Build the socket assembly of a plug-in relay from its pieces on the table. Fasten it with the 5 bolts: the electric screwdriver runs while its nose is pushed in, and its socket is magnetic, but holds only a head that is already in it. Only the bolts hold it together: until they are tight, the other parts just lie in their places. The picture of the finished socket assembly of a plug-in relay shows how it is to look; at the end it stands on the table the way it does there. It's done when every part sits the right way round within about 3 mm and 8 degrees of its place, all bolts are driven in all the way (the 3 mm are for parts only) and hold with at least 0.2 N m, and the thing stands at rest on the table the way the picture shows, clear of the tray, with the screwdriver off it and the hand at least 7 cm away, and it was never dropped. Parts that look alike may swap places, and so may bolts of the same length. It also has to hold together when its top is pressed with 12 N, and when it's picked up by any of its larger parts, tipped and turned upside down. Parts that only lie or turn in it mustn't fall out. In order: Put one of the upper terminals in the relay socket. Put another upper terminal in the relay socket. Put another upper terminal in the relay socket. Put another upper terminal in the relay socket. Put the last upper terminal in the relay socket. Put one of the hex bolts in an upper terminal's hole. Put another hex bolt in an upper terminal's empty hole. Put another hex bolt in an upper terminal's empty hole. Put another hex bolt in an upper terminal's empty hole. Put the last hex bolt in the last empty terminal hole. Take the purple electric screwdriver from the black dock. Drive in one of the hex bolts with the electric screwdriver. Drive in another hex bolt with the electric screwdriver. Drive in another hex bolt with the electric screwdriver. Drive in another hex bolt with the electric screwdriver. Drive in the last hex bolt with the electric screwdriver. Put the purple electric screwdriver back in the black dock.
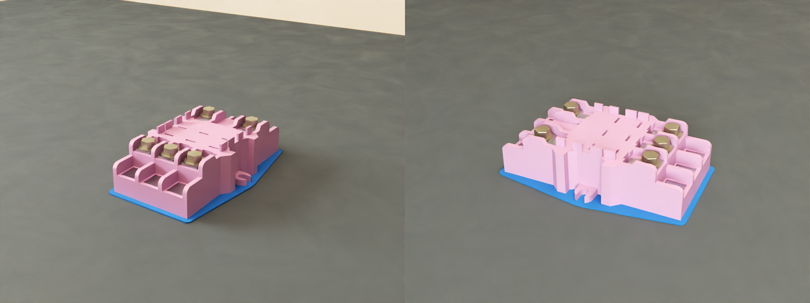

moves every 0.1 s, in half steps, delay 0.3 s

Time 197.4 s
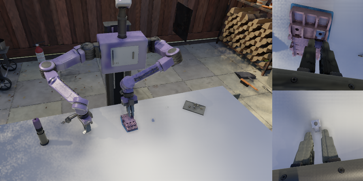C538 R434736451506600505435500576019e371665506 L499728476513593465593501537014e563645526

hold
R500500500500500500481
hold
hold
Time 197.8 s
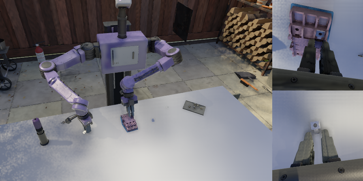C538 R434737451506600505435500576019e371665506 L499728476513593465593501537014e563645526

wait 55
R500496500 L500496500
R500492500 L499492502
R506482502500496500500 L500484503500498500500
R515472504502492501500 L502474507500496500500
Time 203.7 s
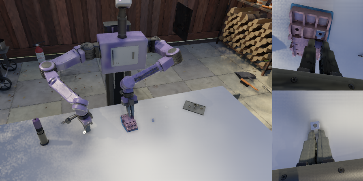C538 R434737451506600505435500576007e371665506 L499728476513593465593501537014e563645526

R541466509503478502500 L513470513499486504500
R566464516506462502500 L527472518501474508522
R594468522506444502500e557502453 L546484525499456514500
R613472527509432502500 L562496530501442518500
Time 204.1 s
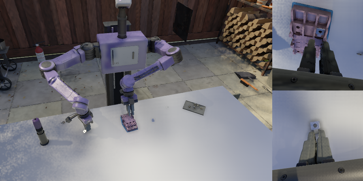C538 R436733452505600506432499573007e372664506 L499725477513593466592501539014e564643527

R622476528510426500500 L573504536499432522500
R625476528511424499500e597504443 L578506537499428522500
R626478526512424497500 L579508538497426520500
R628478527514424495500 L579508538498426519500
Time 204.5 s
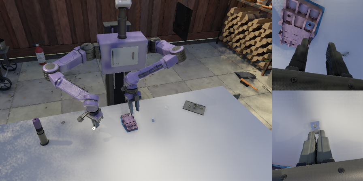C538 R450729455502599511414496550007e379664500 L507723480514594469580508559036e570643530

R628478530514424495500e618506462 L579508538498426519500
R627476532515424494500 L579508538498426519500e566520548
R617482532513430493500 L578508540498424519500
R601492530513438493500 L580510541498424516500
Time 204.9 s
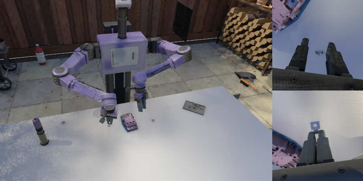C538 R470725459497598518401495509007e395664491 L520724487514595473548517586036e582645536

R574504522509456495500 L581508539499424514500
R547514514506472495500 L579508538497424513500
R524518505502486497500 L578510540497424513500
R507514500 L576510538496424512500e546526568
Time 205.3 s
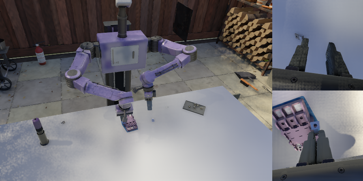C538 R489723464492597524405499470007e414665486 L533725493515596478506521597036e592649545

L578510540497424510500
L578508540497424510500
L576506538497424510500
R499500502 L576506538497424508500
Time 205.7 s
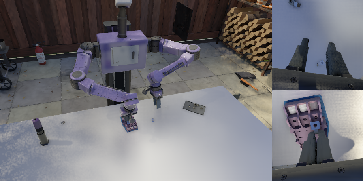C538 R493725465491597525408502461007e421668486 L547727500516597483458522588036e603653558

L570506534498430506500
L562506530496438505500
L546504523498454503500
L529502518499470502500
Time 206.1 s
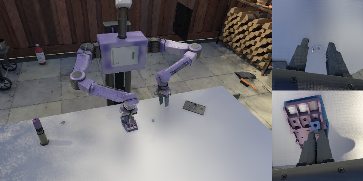C538 R493725465491597525408502461007e421668486 L558728506516598488428520566036e607655567

hold
L506500505
L502500501
hold
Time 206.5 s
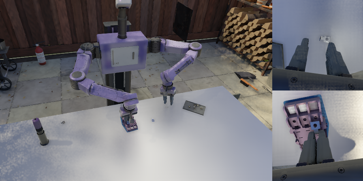C538 R493725466491597525408502462007e420668486 L565729510517598491413519545036e610656575

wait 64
R500500500
R500502500
R498506499
R498510499
R500512497
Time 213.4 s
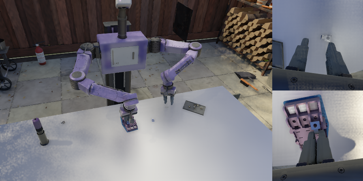C538 R493725465491597525408502462007e421668486 L566729510517598491412519544036e610656576

R502510494
R503508492
R503506492
R502506494
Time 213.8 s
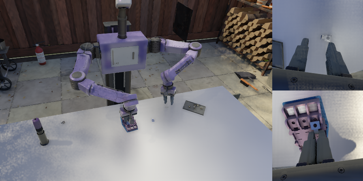C538 R493726465491597525408501462007e421668486 L566729510517598491412519544036e610656576

R500506497
hold
R500504500
hold
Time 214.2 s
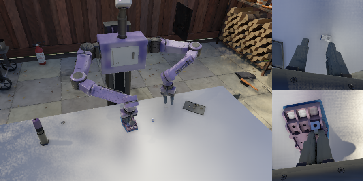C538 R493728464491597525408501461007e422669486 L566729510517598491412519544036e610656576

hold
hold
hold
hold
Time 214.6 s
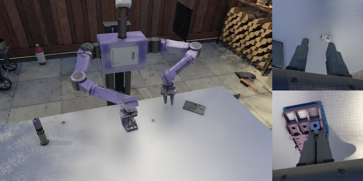C538 R494728464491597525408502462007e422669486 L566729510517598491412519544036e610656576

hold
hold
hold
hold
hold
hold
hold
hold
hold
hold
hold
hold
hold
hold
hold
hold
hold
hold
hold
hold
hold
hold
hold
hold
hold
hold
hold
hold
hold
hold
hold
hold
hold
hold
hold
hold
hold
hold
hold
hold
hold
hold
R498498499
hold
hold
hold
hold
R499500502
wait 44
R500500500500500500515
R500500500500500500507
hold
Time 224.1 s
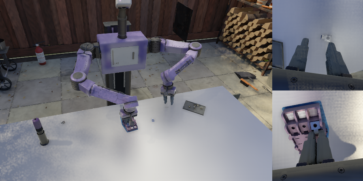C538 R493728464491597525408502462007e422669486 L566729510517598491412519544036e610656576

hold
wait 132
L500500500500500500477
L500504500
L500512500
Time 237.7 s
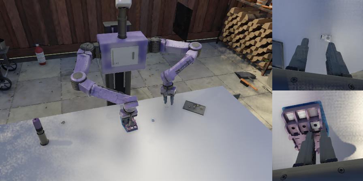C538 R493728464491597525408502462014e422669486 L566729510517598491412519544036e610656576

L498522499500498500500
L498530499498498499500
L498532499
L499528502
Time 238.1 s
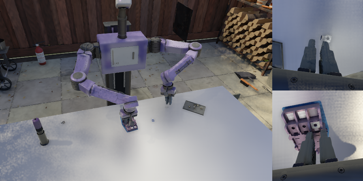C538 R493728464491597525408502462014e422669486 L566730510517598491412519544013e610657576

L497522500
L497516500499500502500
hold
hold
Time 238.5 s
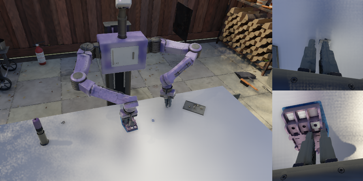C538 R493728464491597525408502462014e422669486 L566735510518598491412520543013e610658574

hold
hold
L500500500500500500487
hold
hold
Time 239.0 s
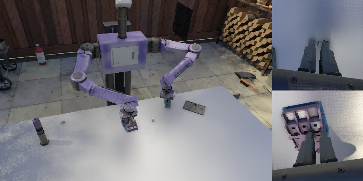C538 R493728464491597525408502462014e422669486 L565736510517598491412520543013e610659574

hold
hold
hold
hold
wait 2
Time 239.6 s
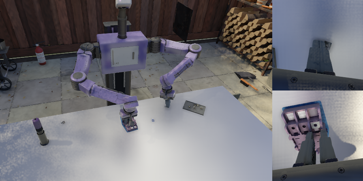C538 R493728464491597525408502462014e422669486 L565736510517598491412520543000e610659574

hold
hold
hold
hold
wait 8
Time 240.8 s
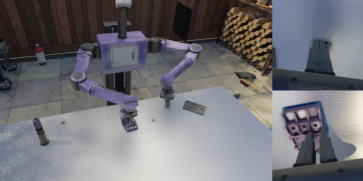C538 R493728464491597525408502462014e422669486 L565736510517598491412520543000e610659574

hold
hold
hold
hold
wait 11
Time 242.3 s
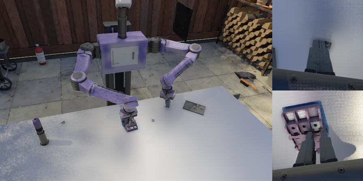C538 R493728464491597525408502462014e422669486 L565736510517598491412520543000e610659574

hold
hold
hold
hold
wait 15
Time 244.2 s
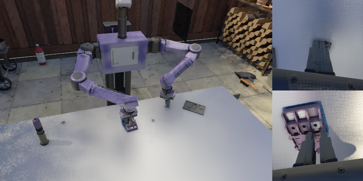C538 R493728464491597525408502462014e422669486 L565736510517598491412520543000e610659574

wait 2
R500498500 L500498500
R500494500 L500494500
R501484498 L498486499500498503500
R498474499500498497500 L496474499501498506500
R503462502497494490500 L486466495501494516500
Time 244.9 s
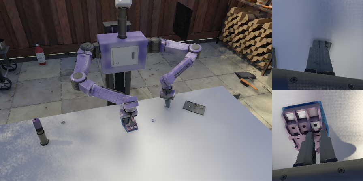C538 R493728464491597525408502462014e422669486 L565736510517598491412520543000e610659574

R510456510497490480504e469498501 L476462489502492530500
R520456520495482464500 L463462482505486546500
R529458528493476450500 L455464476508482559500
R536458532488472440500 L448466470509480567500
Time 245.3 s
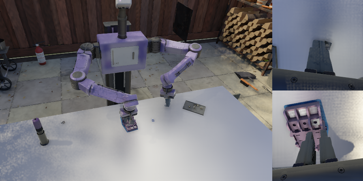C538 R493725464492597524408503461014e421667486 L565733510514599491411517542000e610658575

R540458533486470436500e429548521 L444466467511480571500
R539458535480470434500 L443464466512480573500
R538458536477470435500 L444462467515480572500e498528493
R536456535473472434500 L444460467520480573500
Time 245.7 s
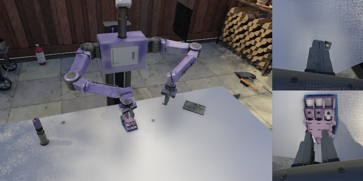C538 R497718468513597521416522450018e412670487 L558727507487599495407489534000e611659578

R536456535469472436500 L446458466522482573500
R534454534466474436500 L446454466522484573500
R533454536463476436500 L444454467525486572500
R532452534462480438500 L448456470526486571500
